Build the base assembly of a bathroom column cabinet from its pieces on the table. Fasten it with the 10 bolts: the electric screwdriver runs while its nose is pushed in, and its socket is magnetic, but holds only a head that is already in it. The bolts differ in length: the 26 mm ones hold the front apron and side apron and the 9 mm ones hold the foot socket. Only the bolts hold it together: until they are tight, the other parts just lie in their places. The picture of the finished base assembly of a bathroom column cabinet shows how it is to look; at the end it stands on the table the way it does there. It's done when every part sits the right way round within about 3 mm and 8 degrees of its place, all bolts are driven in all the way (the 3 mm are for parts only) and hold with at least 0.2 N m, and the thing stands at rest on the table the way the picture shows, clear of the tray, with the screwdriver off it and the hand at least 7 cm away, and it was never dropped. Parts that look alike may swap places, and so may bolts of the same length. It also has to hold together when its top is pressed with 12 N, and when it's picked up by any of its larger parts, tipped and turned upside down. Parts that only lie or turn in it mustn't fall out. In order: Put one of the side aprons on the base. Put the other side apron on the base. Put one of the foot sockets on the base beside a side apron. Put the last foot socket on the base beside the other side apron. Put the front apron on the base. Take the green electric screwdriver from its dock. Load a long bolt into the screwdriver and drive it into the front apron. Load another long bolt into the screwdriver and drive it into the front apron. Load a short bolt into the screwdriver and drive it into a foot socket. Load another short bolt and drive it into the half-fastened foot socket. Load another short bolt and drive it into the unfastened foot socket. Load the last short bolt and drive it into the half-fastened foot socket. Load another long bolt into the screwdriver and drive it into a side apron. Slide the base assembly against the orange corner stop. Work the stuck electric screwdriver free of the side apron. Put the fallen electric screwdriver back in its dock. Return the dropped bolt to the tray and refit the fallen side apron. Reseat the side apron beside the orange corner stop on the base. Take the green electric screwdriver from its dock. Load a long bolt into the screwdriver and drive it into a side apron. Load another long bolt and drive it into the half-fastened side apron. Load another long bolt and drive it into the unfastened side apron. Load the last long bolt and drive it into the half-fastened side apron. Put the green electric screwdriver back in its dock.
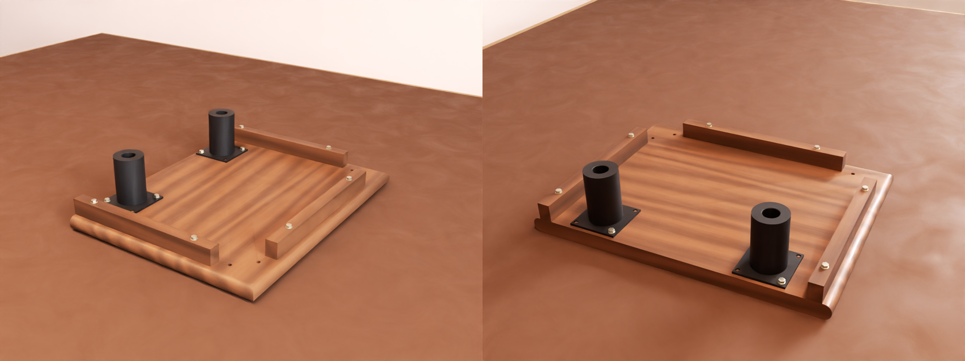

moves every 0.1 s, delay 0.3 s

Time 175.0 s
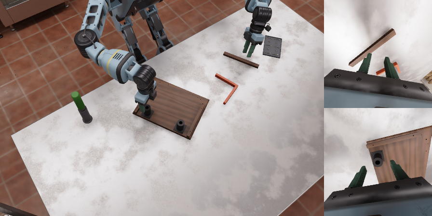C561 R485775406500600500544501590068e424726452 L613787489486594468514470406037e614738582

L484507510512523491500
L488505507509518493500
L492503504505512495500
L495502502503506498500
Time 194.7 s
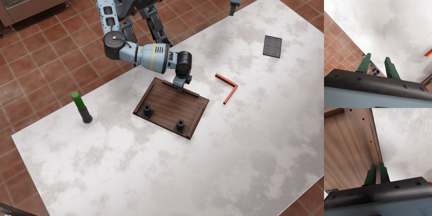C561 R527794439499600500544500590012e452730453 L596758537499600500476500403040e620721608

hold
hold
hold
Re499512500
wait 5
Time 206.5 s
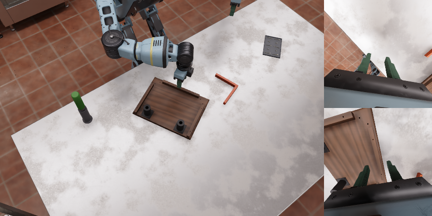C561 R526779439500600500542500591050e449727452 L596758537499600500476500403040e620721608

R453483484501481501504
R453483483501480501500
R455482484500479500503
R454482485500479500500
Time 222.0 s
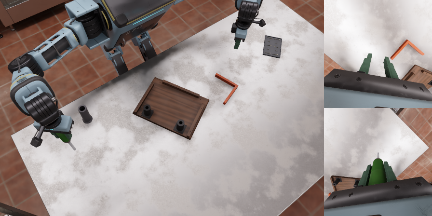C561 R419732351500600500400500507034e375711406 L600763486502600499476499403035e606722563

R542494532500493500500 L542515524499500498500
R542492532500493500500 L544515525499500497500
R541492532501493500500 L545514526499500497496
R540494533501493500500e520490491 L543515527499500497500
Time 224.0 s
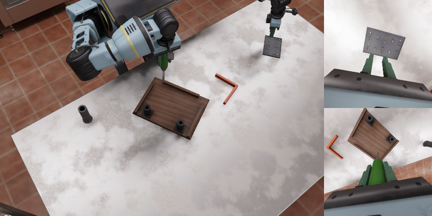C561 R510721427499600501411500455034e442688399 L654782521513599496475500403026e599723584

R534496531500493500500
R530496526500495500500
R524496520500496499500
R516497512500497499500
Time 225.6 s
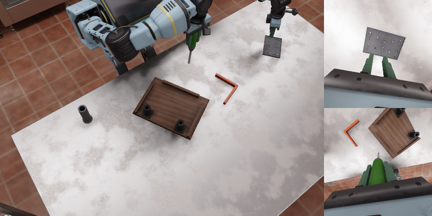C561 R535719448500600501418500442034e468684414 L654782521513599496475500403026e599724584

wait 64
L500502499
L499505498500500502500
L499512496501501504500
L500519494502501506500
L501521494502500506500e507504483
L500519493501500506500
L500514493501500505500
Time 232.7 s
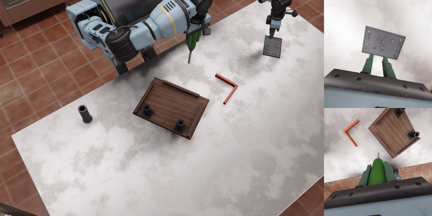C561 R535719448500600501418500442034e468684414 L653786520509600497474500403026e601726580

L500510496
L500505498501500501500
hold
L500500500
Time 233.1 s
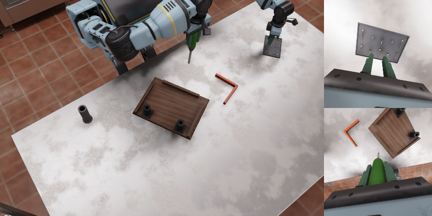C561 R535719448500600501418500442034e468684414 L654793517500600499474499403026e603727574

hold
hold
hold
hold
hold
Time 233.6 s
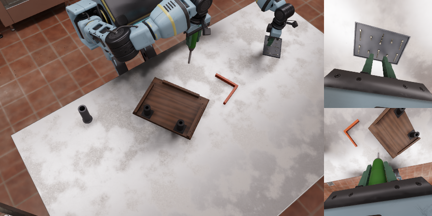C561 R535719448500600501418500442034e468684414 L654794516500600500474500403026e603728574

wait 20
L501502500500501500489
L501505501500503500500
L502507500500503500497
L502508499499502500500
L501509499499502500500
L500508500
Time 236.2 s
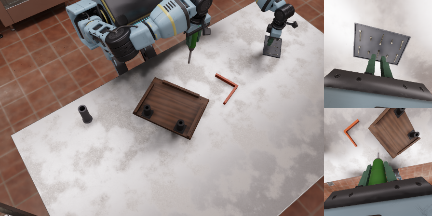C561 R535719448500600501418500442034e468684414 L654795517500600500471500404013e603728573

L500505499
L500502499
hold
L500500501500500500487
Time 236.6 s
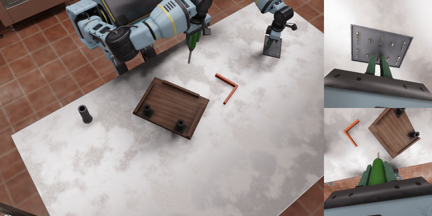C561 R535719448500600501418500442034e468684414 L655799516500600499469499405013e604729573

hold
L500500500
hold
hold
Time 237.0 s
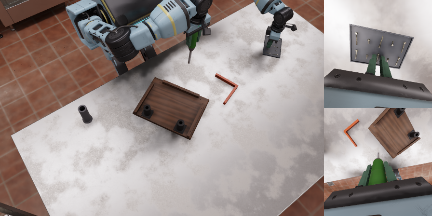C561 R535719448500600501418500442034e468684414 L655799516500600499469499405002e603729573

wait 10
L500498500
L500494500
L499488498
L493479496498502499500
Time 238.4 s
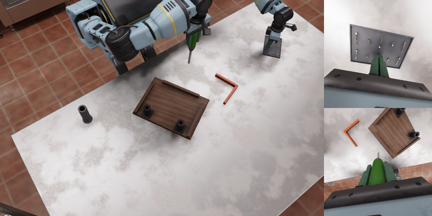C561 R535719448500600501418500442034e468684414 L655799516500600499469499405002e604729573

L484475492494506498500
L472480484488510496500
L462488476484514495500
L457492473483516495500
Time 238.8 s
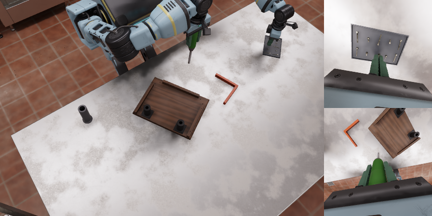C561 R535719448500600501418500442034e468684414 L652792515501600497467497406002e602727577

L455494471482516495500
L454497471482516495500
L454498472482517495500
L454497473481517495500
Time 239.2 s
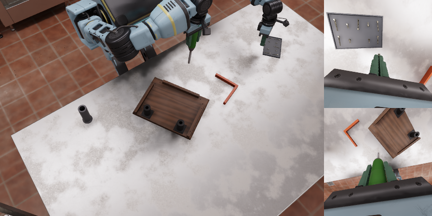C561 R535719448500600501418500442034e468684414 L636787504506596473447480418002e597723588

L454496473481516495500
L454494471482516495500
L455493470482516494500
L455494471482517494500
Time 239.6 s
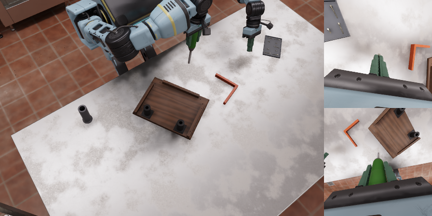C561 R535719448500600501418500442034e468684414 L615785492504585447427466441002e594720594

L456494472482517495500
L455495472481516495500
L454495473482515494500
L454495475483515494500
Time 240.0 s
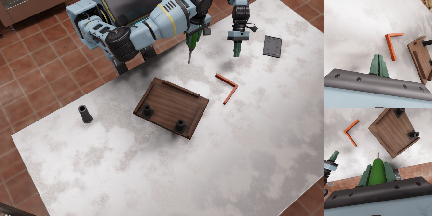C561 R535719448500600501418500442034e468684414 L596782479495567426412462471002e595722592

L456494477483515495500
L456494477483516495500
R500500500 L455494476483516495500
R501504499 L455493475482516494500
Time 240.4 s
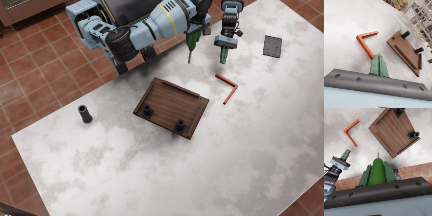C561 R535719448500600501418500442034e468684414 L575780467481546414406467503002e598730585

R501509498 L455492475482515494500
R502515497 L457492477484514495500
R502518496 L461493481486513495500
R502518495 L467494485488511496500
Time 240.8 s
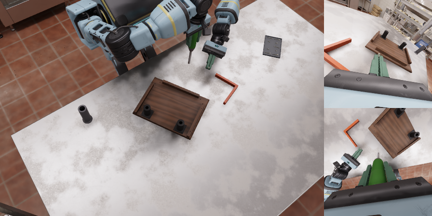C561 R535720448500600501418500442034e468685413 L555777456462525411408480534002e600744574

R502517496 L473496489490509497500
R502512498 L481498494494506498500
R501508499 L489499497497503499500
L495499499
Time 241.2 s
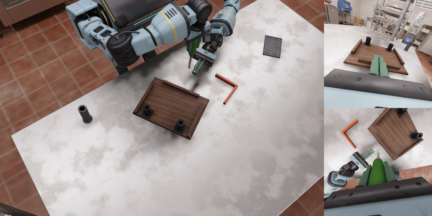C561 R536729446500600501418500442034e469690411 L539774448447510416415495553002e600753562

R500500500 L498500500499501500500
hold
hold
hold
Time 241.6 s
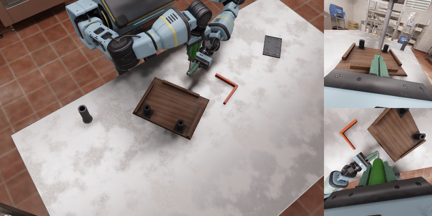C561 R536732445500600501418500442034e469691411 L535773447443507418418499557002e600754559

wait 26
R500500501
R500502502
R499503502
R499503501
R499503500 L500499500
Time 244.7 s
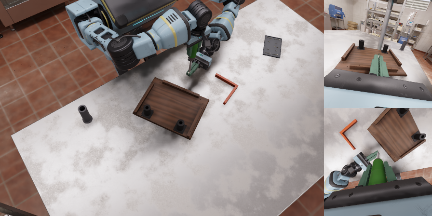C561 R536733446500600501418500442034e469691411 L535774447443507418418499557002e600754559

R500504500
R500505500
R500505501
R500505501
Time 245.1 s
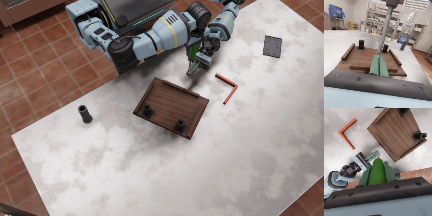C561 R536734446500600501418500442034e469692410 L535773447443507418418499557002e600754559

R500507500
R500508500
R500509500e499501499
R500507500
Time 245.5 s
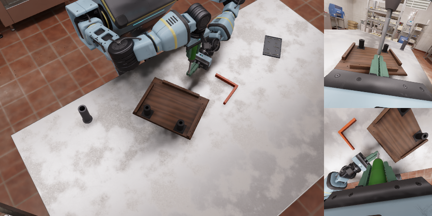C561 R536736446500600501418500442034e469693410 L535774447443508418418499557000e600754559

hold
R500503500
R500500500500500500500
R500499500
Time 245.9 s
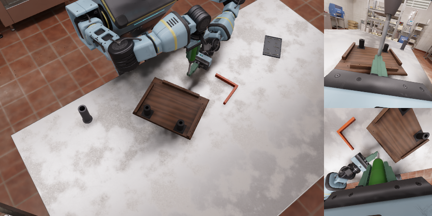C561 R536738446500600501418500442034e469693410 L535774447443508418418499557000e600754559

R500500500
hold
hold
hold
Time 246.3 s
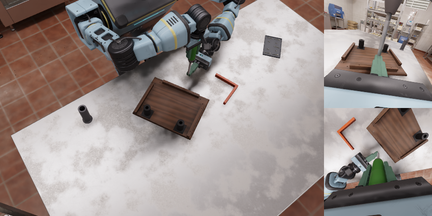C561 R536737446499600501418500442033e469692410 L535774447443507418418499557000e600754559

hold
hold
hold
hold
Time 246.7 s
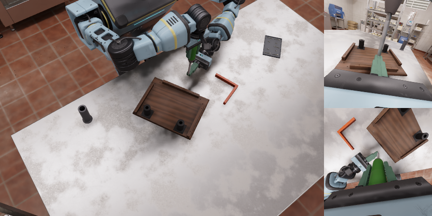C561 R536737446499600501418500442033e469692410 L535774447443507418418499557000e600754559

hold
hold
R500502500 L500499500499500500514
R500501500
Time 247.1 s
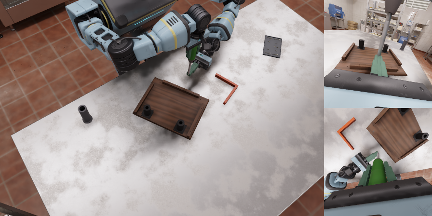C561 R536737446499600501418500442033e469692410 L535774447443507418418499557000e600754559

R500500500 L501499502
L505499506
R497500498 L512499514500500499500
R493499494 L521500522501502497500
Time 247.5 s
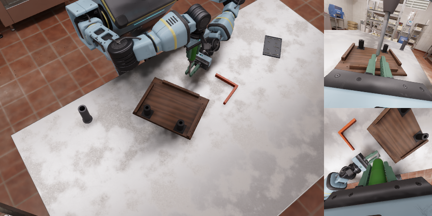C561 R536736446501600501418501442033e469692410 L535774447443507418418500557014e600754559

R488498495 L527502523502504494500e508465520
R481501497 L531503520503506491505
R476504498 L533504518504508489503e504467513
R468508499 L537504519504510486500
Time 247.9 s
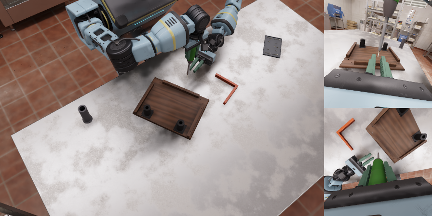C561 R533737444500600501418500442033e466693408 L543773455441511420420503560014e602743567

R461512501 L541507522505511483500
R464514502 L545508525506512482500
R474515503 L546508528506512482500
R487514502e491504495 L549510526506512483504
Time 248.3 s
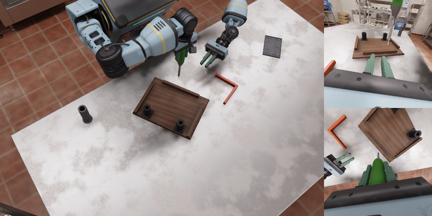C561 R519741444500600501418500442033e456695401 L559775464434528430431515571019e603730573

R496511500 L550511522506512483504
R500506500 L550509521506513482500
L548507522505513482500
R500499500 L549507523505513482500
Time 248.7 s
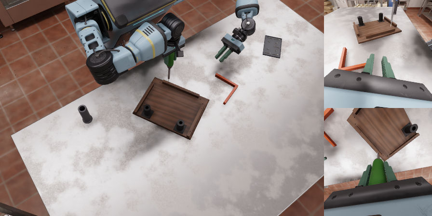C561 R512747445500600501418500442033e451697398 L580779476434552446450524583021e602725577

L551508524505512482503
L553508523505512482500
L554508522506513482500e505494486
L554507521506513482500
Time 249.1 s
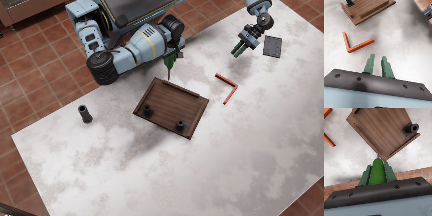C561 R512748445500600501418500442033e451697398 L602782487442572463474527593024e603724575

L553504520505512482500
L552504520505512482500
L552504519505513482505
L552504520505513482500
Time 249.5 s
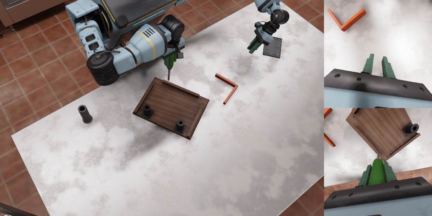C561 R512748444499600501418500442033e451698398 L626785496458588479498522597024e605722570

L553505522505513482500e503495488
L550504521505512483497
L546502519505511484500
L536507514504509487500
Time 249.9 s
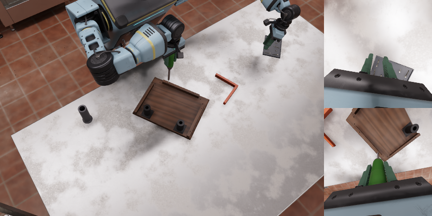C561 R512748444499600501418500442033e451698398 L649787506480598492521512597029e606721564

L524514509503507490500
L514515504
L506512501500502498500
L502507499
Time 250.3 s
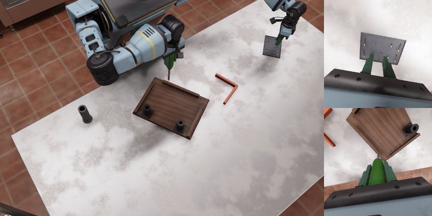C561 R512748445500600501418500442033e451698398 L664790513498600500535501594026e607721561

hold
hold
hold
hold
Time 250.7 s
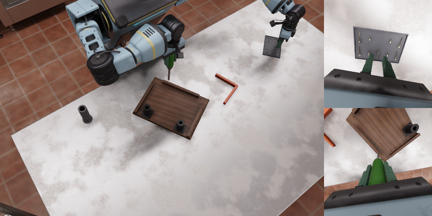C561 R512748445500600501418500442033e451698398 L666793513500600500536500593026e607723560

hold
hold
hold
hold
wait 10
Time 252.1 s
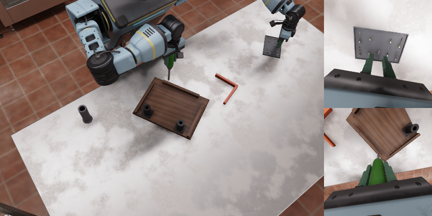C561 R512748444500600501418500442033e451698398 L666793513500600500536500593026e607722560

hold
hold
hold
hold
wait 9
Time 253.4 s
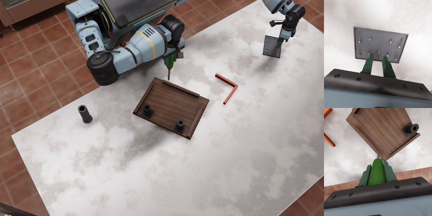C561 R512748444500600501418500442033e451698398 L666793513500600500536500593026e607722560

hold
hold
hold
hold
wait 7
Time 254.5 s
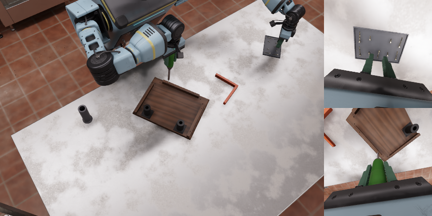C561 R512748445500600501418500442033e451698398 L666793513500600500536500593026e607722560

hold
hold
hold
hold
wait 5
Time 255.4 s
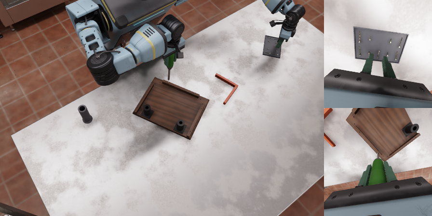C561 R512748444500600501418500442033e451698398 L666793513500600500536500593026e607722560

hold
hold
hold
hold
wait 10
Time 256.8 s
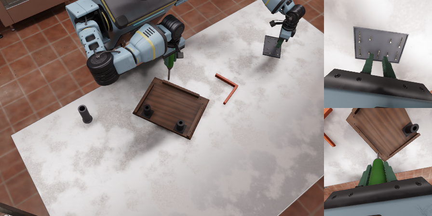C561 R512748444500600501418500442033e451698398 L666793513500600500536500593026e607722560

hold
hold
hold
hold
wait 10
